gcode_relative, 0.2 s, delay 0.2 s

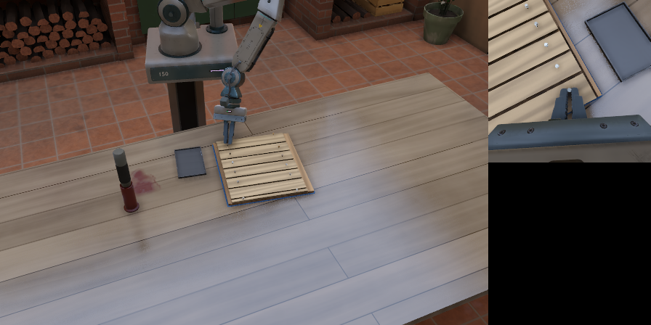R 395 147 34, 48 -15 -87, -30 -95 0, 6. Base. Camera 1711 56 1097, -74 8 -66, 12 99 0

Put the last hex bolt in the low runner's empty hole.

G91 G1 X0.2 Y-0.4 Z-0.3 A0.0 B0.0 C0.0 S3.5
